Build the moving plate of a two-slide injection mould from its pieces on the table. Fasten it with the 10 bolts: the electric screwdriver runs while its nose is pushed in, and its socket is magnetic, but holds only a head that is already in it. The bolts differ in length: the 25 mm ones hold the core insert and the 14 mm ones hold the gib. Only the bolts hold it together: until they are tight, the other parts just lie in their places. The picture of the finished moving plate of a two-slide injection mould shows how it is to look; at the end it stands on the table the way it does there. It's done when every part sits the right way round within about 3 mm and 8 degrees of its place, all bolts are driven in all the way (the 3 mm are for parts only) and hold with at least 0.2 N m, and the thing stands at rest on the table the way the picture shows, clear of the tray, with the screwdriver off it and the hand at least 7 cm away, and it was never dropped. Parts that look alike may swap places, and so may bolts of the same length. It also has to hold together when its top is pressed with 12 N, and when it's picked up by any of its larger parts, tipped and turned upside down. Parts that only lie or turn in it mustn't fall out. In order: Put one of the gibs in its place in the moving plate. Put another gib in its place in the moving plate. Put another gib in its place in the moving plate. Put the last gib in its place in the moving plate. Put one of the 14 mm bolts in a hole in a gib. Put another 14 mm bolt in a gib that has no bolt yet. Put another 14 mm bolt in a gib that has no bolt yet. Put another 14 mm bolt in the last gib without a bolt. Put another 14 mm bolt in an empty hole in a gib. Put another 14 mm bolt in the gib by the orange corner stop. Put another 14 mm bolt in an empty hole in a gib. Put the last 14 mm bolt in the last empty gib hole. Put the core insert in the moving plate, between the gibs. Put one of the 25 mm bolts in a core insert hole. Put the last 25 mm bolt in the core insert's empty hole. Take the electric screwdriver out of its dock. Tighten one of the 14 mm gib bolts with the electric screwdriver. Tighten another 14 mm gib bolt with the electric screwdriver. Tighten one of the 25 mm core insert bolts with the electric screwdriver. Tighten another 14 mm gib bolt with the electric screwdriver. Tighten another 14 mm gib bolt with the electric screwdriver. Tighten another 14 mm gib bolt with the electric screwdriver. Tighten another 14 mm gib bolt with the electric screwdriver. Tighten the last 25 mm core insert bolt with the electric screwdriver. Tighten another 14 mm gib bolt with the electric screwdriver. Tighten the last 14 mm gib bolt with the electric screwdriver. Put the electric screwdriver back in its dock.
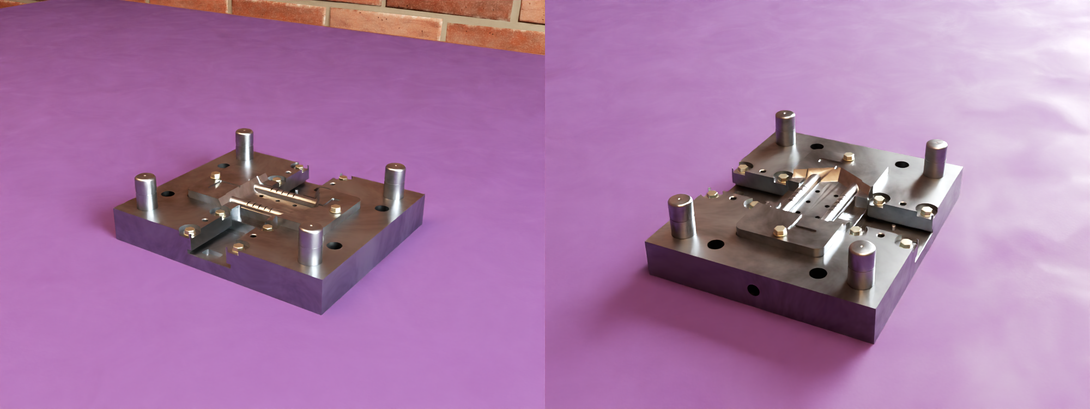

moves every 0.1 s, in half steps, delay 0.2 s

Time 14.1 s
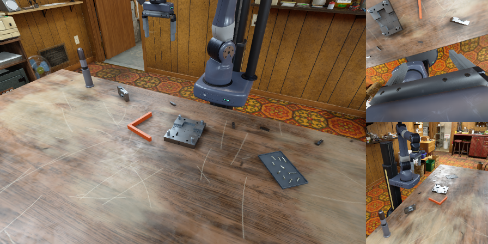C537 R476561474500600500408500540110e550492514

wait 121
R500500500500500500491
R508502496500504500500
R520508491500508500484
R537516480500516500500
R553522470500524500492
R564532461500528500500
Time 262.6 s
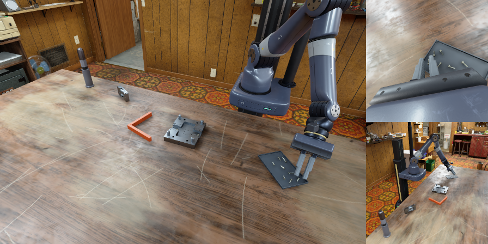C537 R596635357462568437414499551013e609519431

hold
hold
R500498502500500500487
hold
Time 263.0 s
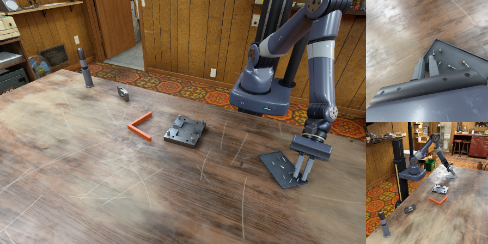C537 R596636357463569437414500550013e609520430

hold
hold
hold
hold
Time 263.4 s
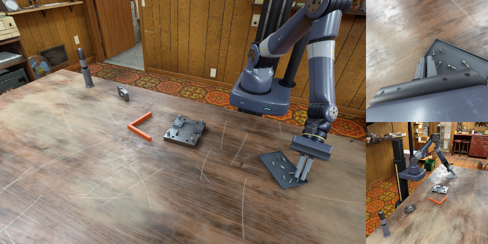C537 R596636357463569437414500550006e609520430

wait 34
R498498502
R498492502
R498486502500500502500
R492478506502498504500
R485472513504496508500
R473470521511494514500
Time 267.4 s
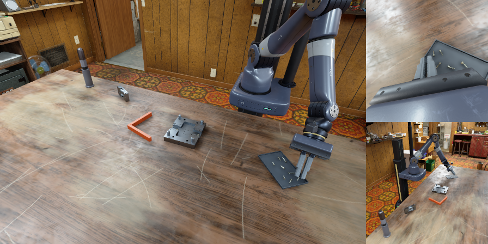C537 R596634357463568437413499550006e609519431

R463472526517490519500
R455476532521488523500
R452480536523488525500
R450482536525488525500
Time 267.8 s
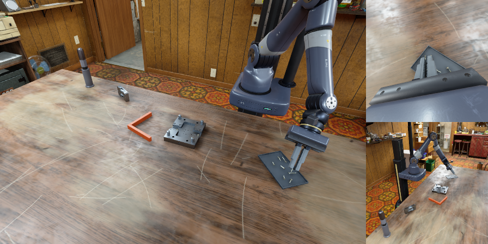C537 R589628361459570441411484544006e606514436

R450484536527488525500
R450486536527486523500
R452488536529486521500
R450488536531488519500
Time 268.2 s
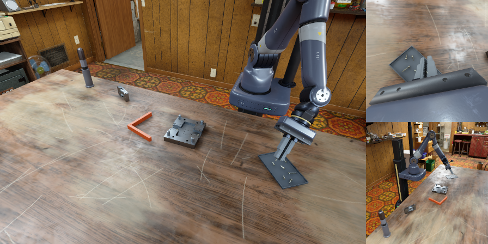C537 R578625369451571450413460530006e602510440

R448488536531488517500
R448490536531486515500
R448490536533486513500
R448492536535488512500
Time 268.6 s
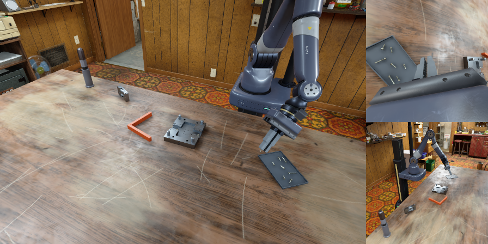C537 R567623376445574462418444510006e598508443

R446494537535486510500
R444494537534486506500
R444494537534486504500
R446494539534486502500
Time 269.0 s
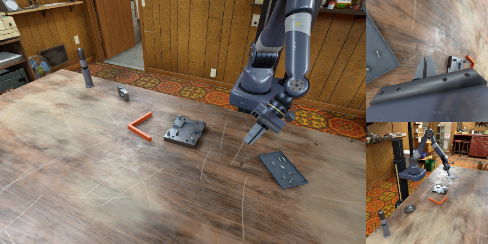C537 R555621384442578475423438486006e593506446

R446496541534486498500
R444498541534486496500
R444498541534484494500
R444498543532484491500
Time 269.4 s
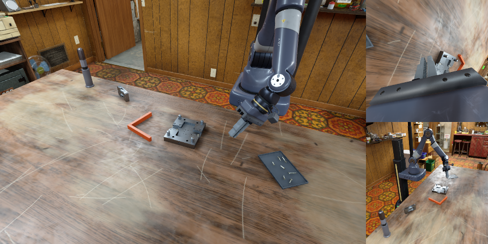C537 R543620392444582490426445463006e587505448

R444500543530484489500
R442502541527482487500
R442504539525482485500
R444504539523482481500
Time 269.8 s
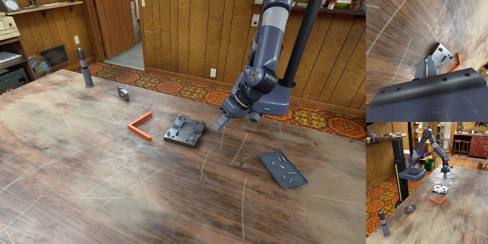C537 R531621401451587503428461442006e579505450

R444506541521480479500
R442508541519480479500
R442510541515480479500
R444512543513478477500
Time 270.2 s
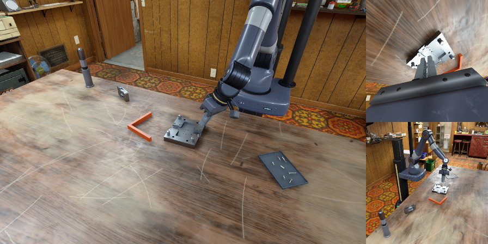C537 R518622409463592513433483427006e571506451

R444514543509478478500
R450516536507480480500
R459520530505482482500
R471522521501486488500
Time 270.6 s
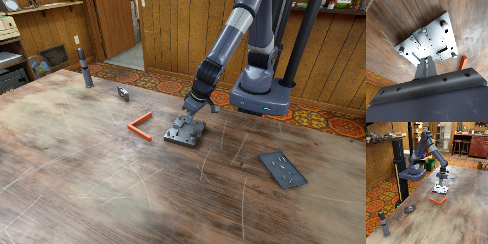C537 R506625418476596516444500417006e560509454

R483520513500492492500
R492514506
R498508502
hold
